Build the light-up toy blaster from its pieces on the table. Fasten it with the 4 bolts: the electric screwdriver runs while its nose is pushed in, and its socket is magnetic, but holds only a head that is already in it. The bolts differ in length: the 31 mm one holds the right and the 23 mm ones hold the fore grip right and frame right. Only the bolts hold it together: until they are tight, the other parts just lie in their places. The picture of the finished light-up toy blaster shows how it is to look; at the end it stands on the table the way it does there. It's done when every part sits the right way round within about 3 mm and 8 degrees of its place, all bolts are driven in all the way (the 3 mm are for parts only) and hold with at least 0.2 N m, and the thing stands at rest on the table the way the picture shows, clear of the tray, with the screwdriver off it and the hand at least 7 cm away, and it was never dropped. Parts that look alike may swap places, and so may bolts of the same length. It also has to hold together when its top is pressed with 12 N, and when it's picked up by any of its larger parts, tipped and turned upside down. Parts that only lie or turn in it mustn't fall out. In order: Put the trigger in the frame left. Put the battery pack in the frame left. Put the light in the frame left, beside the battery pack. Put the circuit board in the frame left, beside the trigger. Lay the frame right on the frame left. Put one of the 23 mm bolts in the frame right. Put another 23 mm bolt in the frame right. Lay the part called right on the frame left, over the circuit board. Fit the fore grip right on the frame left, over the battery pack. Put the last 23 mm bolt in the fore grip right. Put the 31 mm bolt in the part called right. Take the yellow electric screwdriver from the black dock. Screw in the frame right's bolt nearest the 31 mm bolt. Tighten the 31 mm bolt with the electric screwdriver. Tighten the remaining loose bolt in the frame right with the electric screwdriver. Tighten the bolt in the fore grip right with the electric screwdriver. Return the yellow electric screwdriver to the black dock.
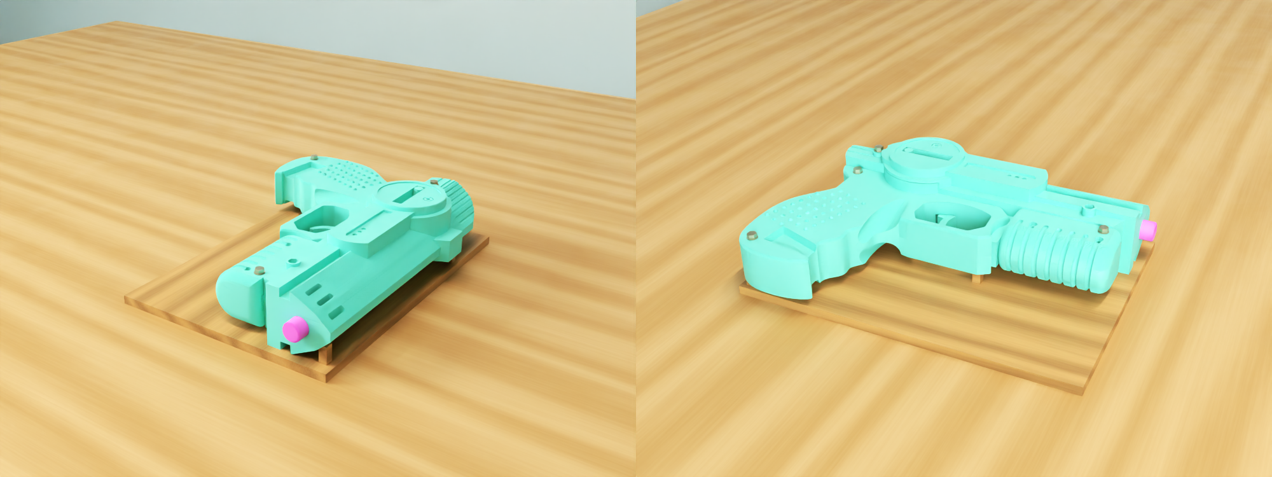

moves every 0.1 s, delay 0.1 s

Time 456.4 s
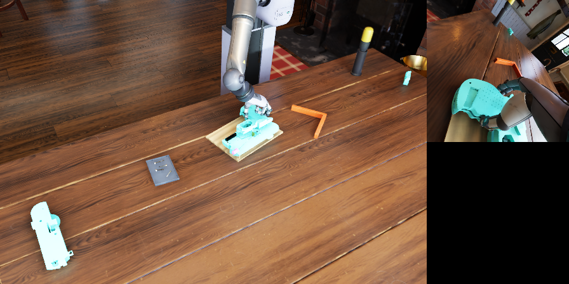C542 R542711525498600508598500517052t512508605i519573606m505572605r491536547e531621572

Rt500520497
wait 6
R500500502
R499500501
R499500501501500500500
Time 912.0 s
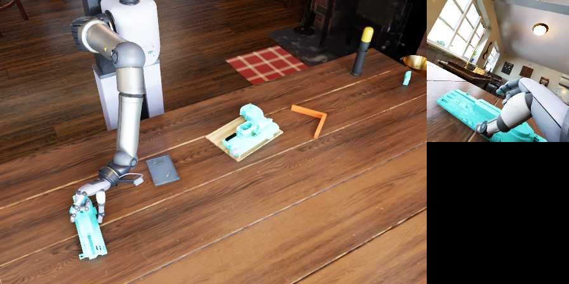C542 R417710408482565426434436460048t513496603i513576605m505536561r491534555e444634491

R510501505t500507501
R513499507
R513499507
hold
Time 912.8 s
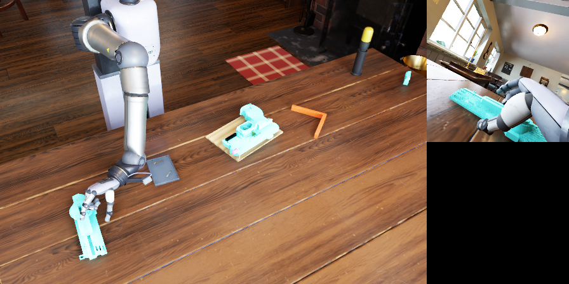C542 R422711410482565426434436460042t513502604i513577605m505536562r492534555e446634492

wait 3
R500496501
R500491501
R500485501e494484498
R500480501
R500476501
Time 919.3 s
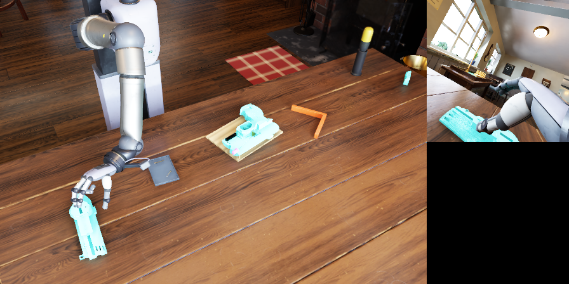C542 R423696411484566426436437457064t513501605i520576606m505578605r492534555e444621494

R509492505505482500500t500512500i500489500m500488500
R510496505506480500500t500507500i500493500
R511497506506479500500t500506500i500499500m500499500
R511498506506478500500t501510499i500497499m500497499r500500498
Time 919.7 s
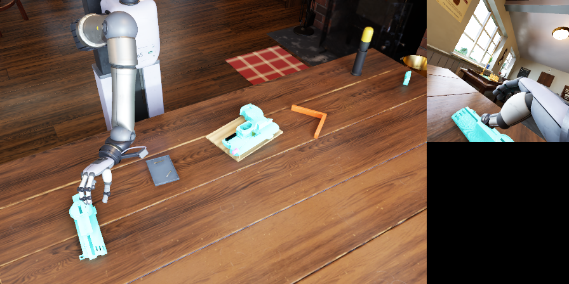C542 R427694412500570429447440440040t512512605i520566606m505565605r492534555e440613495

R511499506506478501500t501512498i500495499m500495499
R512500505507478501500t501511498i500494499m500494499r500500497
R512500505507479501500t500508498i500495499m500494499
R512499505506478501500t499493502i500501501m500501501r500500503
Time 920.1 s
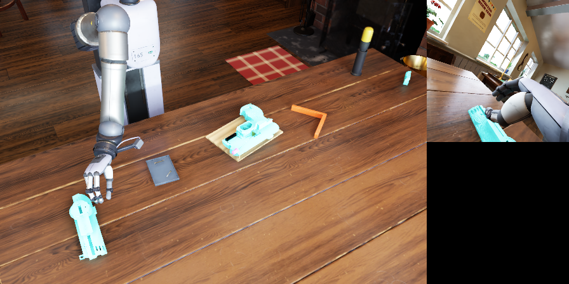C542 R432694414517576437466445424023t514525603i520561605m505560604r492534553e436609495

R512499505506478502500t499491502
R513499505506478502500
R513500505506479503500
R513499505505479503500
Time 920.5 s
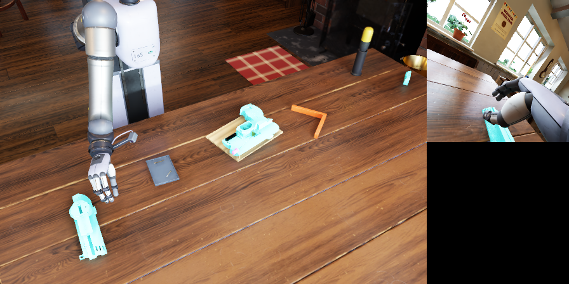C542 R437694416531581450489451414032t512518605i520562606m505562605r492534556e428605493

R513499505504478504500
R513499505504478504500
R513499505504478505500
R514499505504478505500
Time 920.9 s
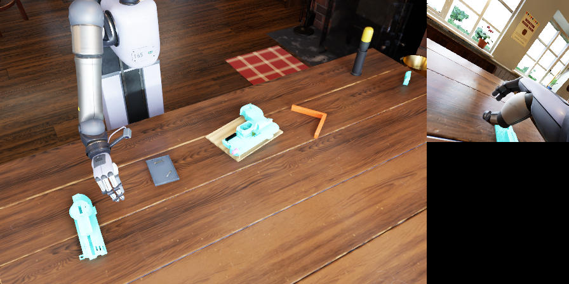C542 R442695418538585463514456412032t512517605i520562606m505562605r492534556e421603491

R513499505504478505500
R513499505504478505500
R513499504504479505500
R513499504503479506500
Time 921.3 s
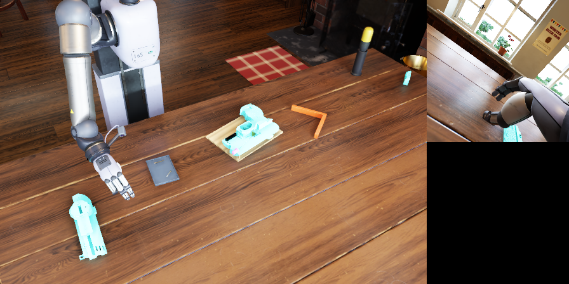C542 R447695420541589479540462417032t512517605i520562606m505562605r492534556e413603489

R514499504502478506500e496505496
R513500505502478506500e507507497
R514500505502478506500
R514500506501479506500
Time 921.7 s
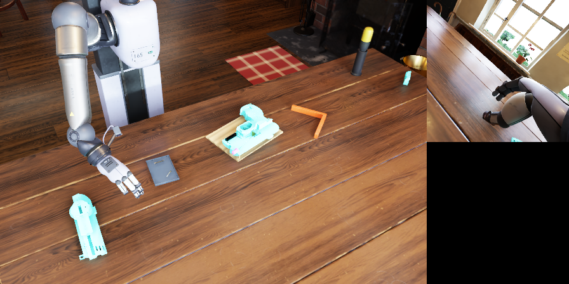C542 R451695422538592492563467430032t512517605i520562606m505562605r492534556e411605487

R514499506501479506500
R514499506500479506500
R515499506500478507500
R515500506499478507500
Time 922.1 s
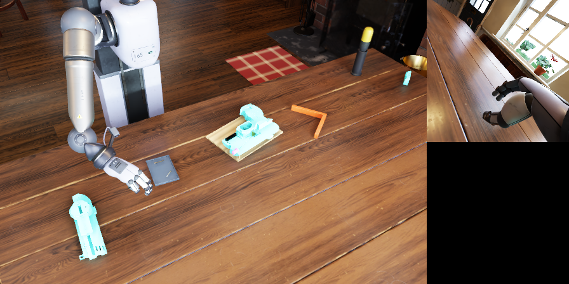C542 R456695425532595502582474449032t512517605i520562606m505562605r492534556e416608487

R515500506499478506500
R514500506499479506500
R514499506499479506500
R515499506498479506500
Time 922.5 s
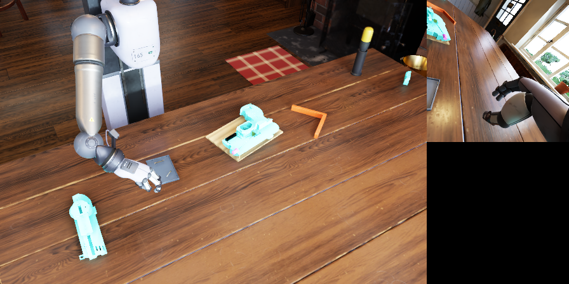C542 R461696427523597508594480473032t512517605i520562606m505562605r492534556e421612486

R515500506497479506500
R515500506497479505500
R515499506496479505500
R515499507496478505500
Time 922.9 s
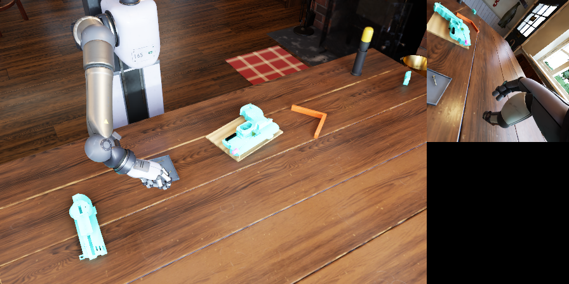C542 R465696429513599510599487499032t512517605i520562606m505562605r492534556e426618485

R515499507496478505500
R514499507496479505500
R514499507496480504500
R512499507496481503500
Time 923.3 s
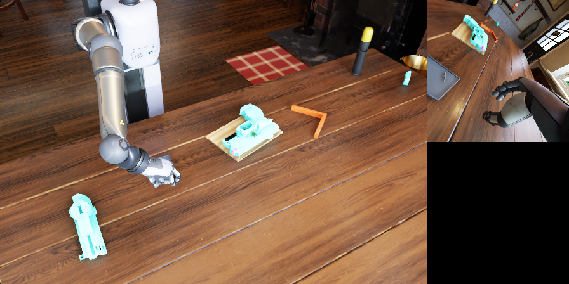C542 R470696431505600507596494526032t512517605i520562606m505562605r492534556e430624485

R510500506496484503500
R508500505497488502500
R505499503498493502500
hold
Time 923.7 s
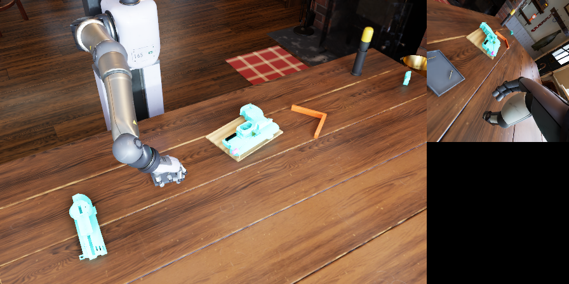C542 R473697432500600503590498544032t512517605i520562606m505562605r492534556e433629485

hold
hold
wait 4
B500494500
B499483500
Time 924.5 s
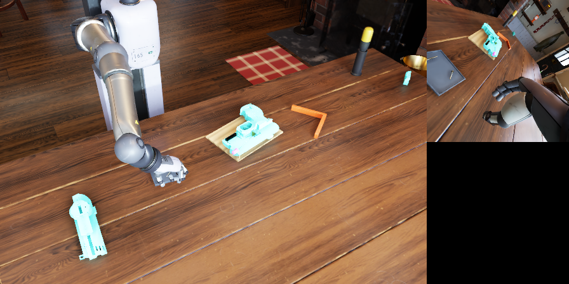C542 R473697432499600503589499545032t512517605i520562606m505562605r492534556e433630485

B499469500
B499457500
B499447500
B498440500
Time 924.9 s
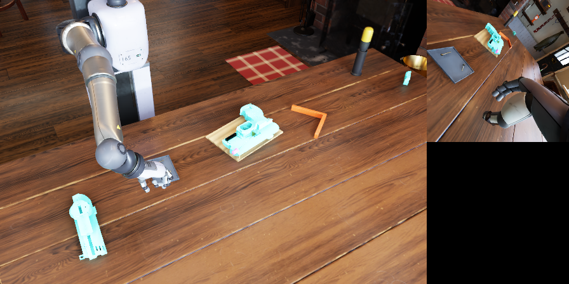C542 R461696425499600503589499545032t512517605i520562606m505562605r492534556e423630479

B498437500
B498437500
B498440500
B498446500
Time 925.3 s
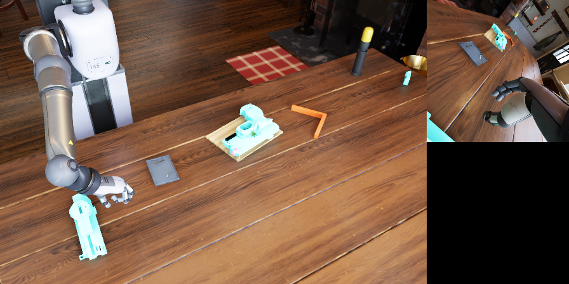C542 R436697412500600503589499545032t512517605i520562606m505562605r492534556e399630466

B498454500
B499465500
B499477500
hold
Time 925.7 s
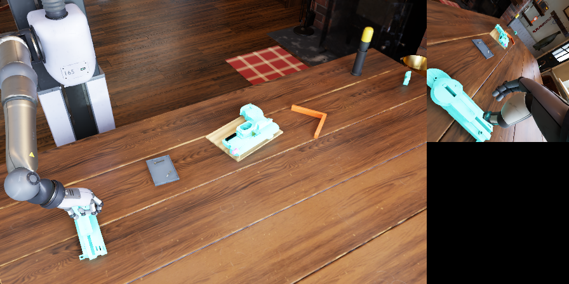C542 R420697404500600503589499545032t512517605i520562606m505562605r492534556e382630457

hold
hold
hold
hold
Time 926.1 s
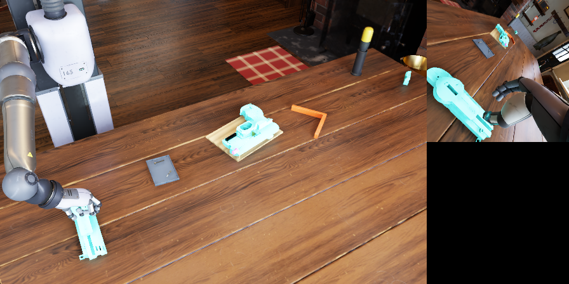C542 R420696404499600503589499545032t512517605i520562606m505562605r492534556e380630456

hold
hold
hold
hold
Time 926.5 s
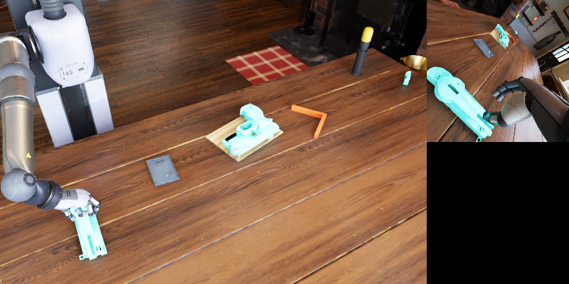C542 R420697403499600503589499545032t512517605i520562606m505562605r492534556e379630456

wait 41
R500500502
R497506506
R494513511
R491520517499500499500
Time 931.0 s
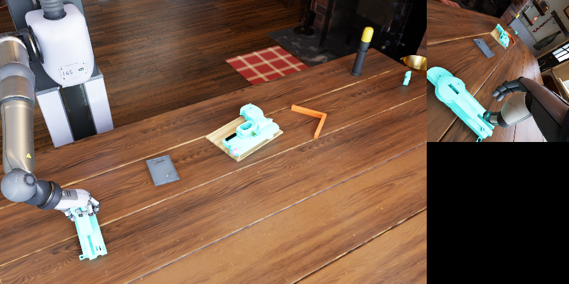C542 R419697404499600503589499545032t512517605i520562606m505562605r492534556e380629456

R490523520499499499500
R491522518
R494520514
R497516509
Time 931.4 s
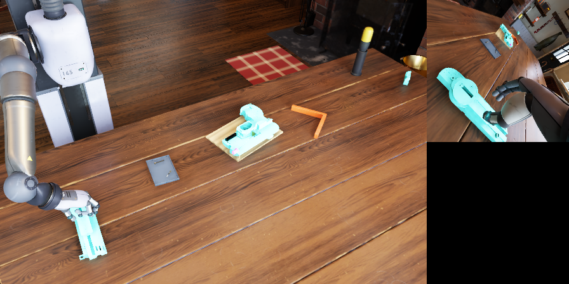C542 R416705410501600502589499545032t512517605i520562606m505562605r492534556e381625458

R498514506
R499510503
R499508502
hold
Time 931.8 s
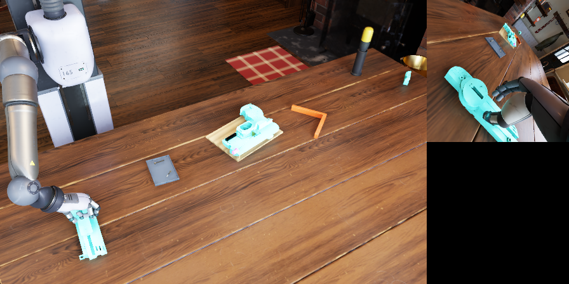C542 R415711412500600502589498546032t512517605i520562606m505562605r492534556e382626458

hold
R500500501
hold
hold
Rt500499500
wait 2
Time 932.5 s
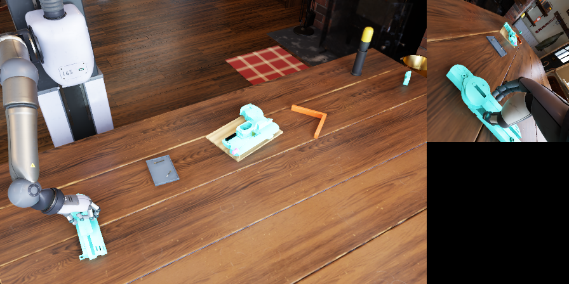C542 R415712412500600502589499546033t512516605i520562606m505562605r492534556e382627457

hold
R500500502
R500501502500500499500
R501502501
R500502501t500501500
R500502501
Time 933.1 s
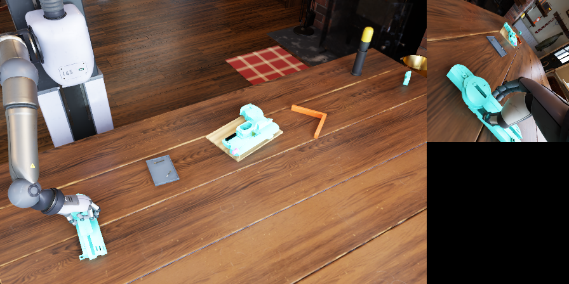C542 R415713412501600502589498546034t512516605i520562606m505562605r492534556e381628457

R500501501
R500501501
R500502501
Rt501500500
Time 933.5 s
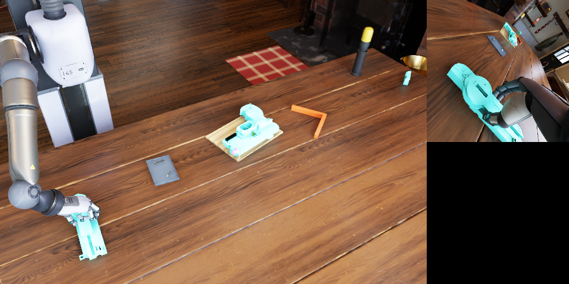C542 R415713412501600502589498546033t512516605i520562606m505562605r492534556e381628457

R501499501
R501498501t501501500
hold
hold
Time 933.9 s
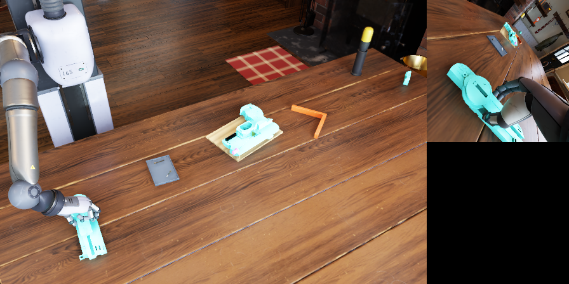C542 R415713412501600502589498546034t513516605i520562606m505562605r492534556e381628457

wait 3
Rt500501500
Rt500505500i500494500m500495500
hold
Rt500501500i500493500m500494500
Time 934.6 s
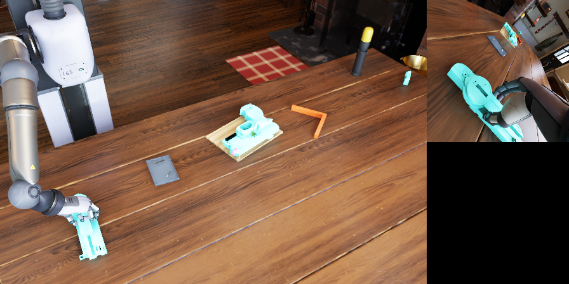C542 R415713412501600502589498546030t513517605i520560606m505560606r492534556e381628457

Ri500499500m500497500
Rt501509498i500495498m500497498r500500499
Rt501518496i499492497m500495497r500500497
Rt502524494i499489497m499492497
